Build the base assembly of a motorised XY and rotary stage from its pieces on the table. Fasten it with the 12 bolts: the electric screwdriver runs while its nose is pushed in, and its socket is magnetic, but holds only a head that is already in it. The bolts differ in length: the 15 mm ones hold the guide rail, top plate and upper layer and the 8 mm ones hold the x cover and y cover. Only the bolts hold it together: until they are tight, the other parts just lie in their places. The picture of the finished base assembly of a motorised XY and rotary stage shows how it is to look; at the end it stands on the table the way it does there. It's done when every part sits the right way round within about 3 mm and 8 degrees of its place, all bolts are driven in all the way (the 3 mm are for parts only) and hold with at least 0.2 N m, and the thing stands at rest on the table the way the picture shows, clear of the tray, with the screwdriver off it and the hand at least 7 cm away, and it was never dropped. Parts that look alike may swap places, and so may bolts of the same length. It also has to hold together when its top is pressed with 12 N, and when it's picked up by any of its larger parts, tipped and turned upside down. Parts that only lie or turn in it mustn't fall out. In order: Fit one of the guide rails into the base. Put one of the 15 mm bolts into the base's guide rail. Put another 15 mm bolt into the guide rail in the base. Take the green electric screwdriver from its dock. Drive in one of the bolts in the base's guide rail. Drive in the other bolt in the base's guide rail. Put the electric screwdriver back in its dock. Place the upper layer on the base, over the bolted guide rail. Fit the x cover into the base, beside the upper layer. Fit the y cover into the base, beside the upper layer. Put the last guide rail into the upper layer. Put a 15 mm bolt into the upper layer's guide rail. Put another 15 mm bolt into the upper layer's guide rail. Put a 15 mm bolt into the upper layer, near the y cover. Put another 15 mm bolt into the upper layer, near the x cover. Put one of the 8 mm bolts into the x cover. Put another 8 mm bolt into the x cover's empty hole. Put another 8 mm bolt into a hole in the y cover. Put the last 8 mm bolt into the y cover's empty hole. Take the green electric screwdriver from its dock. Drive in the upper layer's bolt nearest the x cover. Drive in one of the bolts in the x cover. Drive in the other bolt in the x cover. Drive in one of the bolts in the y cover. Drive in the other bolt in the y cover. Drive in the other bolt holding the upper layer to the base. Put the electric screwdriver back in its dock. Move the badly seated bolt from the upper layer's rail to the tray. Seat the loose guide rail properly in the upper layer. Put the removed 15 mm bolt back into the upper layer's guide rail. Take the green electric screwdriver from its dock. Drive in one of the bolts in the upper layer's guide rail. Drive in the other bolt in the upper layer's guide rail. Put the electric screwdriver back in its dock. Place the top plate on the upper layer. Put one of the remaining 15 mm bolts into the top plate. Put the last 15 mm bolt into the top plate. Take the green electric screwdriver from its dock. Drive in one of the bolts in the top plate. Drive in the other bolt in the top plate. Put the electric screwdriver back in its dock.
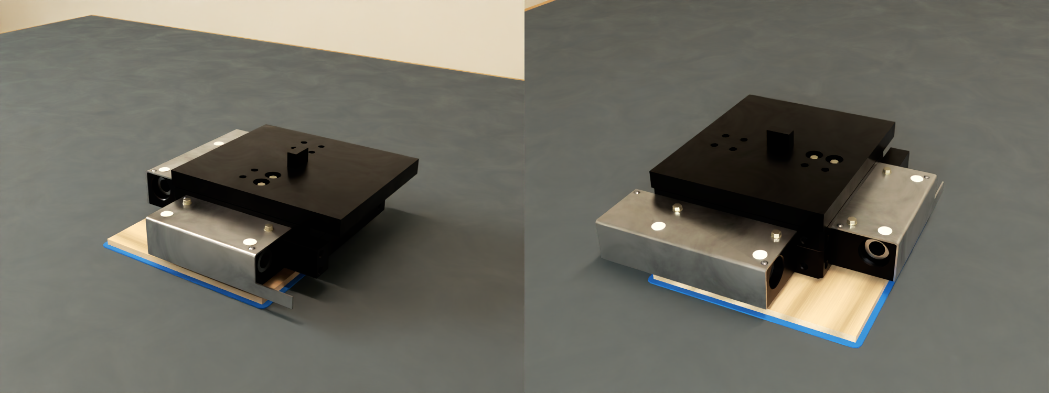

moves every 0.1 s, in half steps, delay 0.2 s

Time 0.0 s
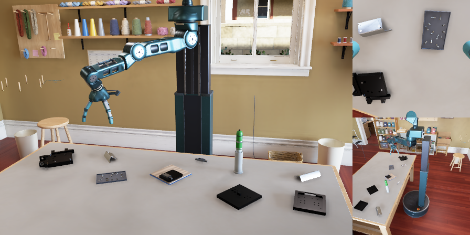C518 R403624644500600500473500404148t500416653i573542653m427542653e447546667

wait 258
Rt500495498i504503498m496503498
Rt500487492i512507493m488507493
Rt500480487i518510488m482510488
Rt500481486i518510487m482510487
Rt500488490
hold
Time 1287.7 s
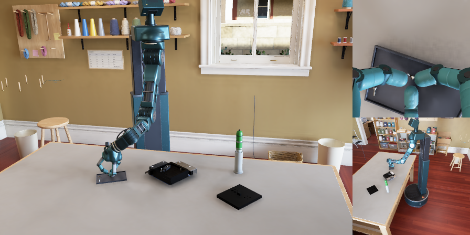C518 R410694627476597510597525497012t500485636i512507636m488507636e457635685

R500504500t500501500i499499500m502499500
R500500500t500499502i503502503m498501503
hold
hold
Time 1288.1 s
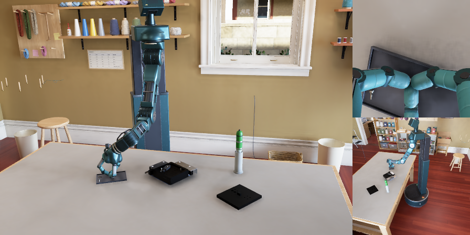C518 R410696627476597510597525497003t500489635i508505634m491505633e457635685

hold
R500502500
hold
R500502500
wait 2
R500504500t500503500i497498500m502499500
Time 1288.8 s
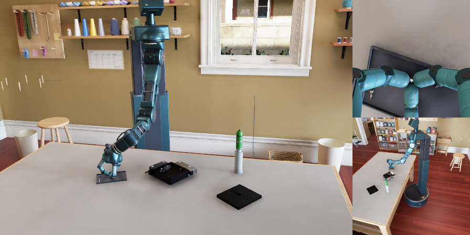C518 R410696627476597509597525497008t500488636i511506636m490506636e457635685

R500502500t500505500i496498500m504498500
Rt500505500i496497500
Rt500502500i495497500m504498501
Ri499499499m501500500
Rt500502498i496498496m503498497
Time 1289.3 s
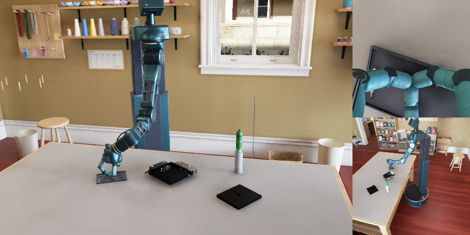C518 R410696627476597509597525497001t500492636i508505637m492505637e457635685

Rt500503497i495497495m504497495
Rt500503498i495497496
Rt500502499
Rm504498497
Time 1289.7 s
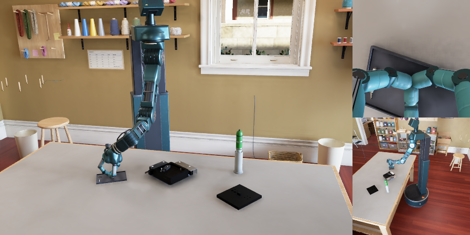C518 R410696627476597509597525497000t500492635i507504636m492504636e457635685

hold
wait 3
R500498500
R500494500
R500490500i496498497
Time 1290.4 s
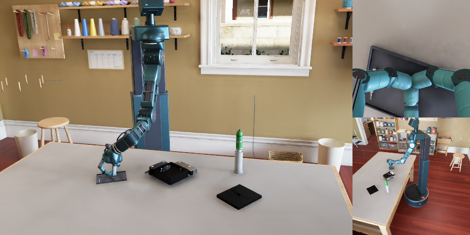C518 R410696627476597509597525497000t500492635i507504636m492504636e457635685

R500490500
hold
hold
hold
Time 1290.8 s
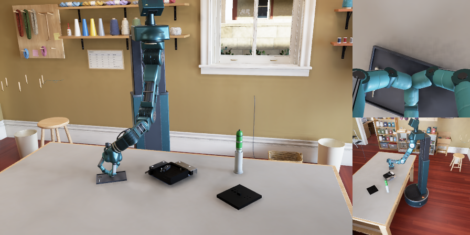C518 R410694627476597510597525497000t500492635i507504636m492504636e457635685

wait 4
R500494500499500497500
R496486501497504497500
R489484501496512494500m504497497
R483488501495520490500
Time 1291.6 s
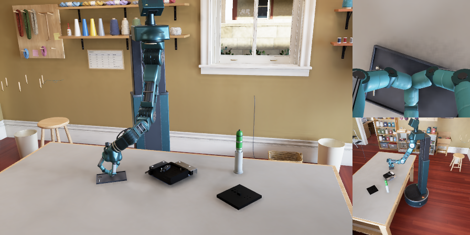C518 R410693627477597509597524497000t500492635i507504636m492504636e457635685

R477492501492526487500
R474496502491530484500
R474498502491530484500
R474498502491530484500i496498497
